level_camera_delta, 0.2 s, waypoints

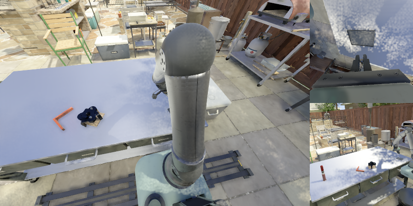R 139 543 442, 52 86 -4, -40 28 87, 10. Base. Head -13 52. Camera 652, 0 78 62, 100 0 0

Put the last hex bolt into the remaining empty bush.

R500493502483477491490
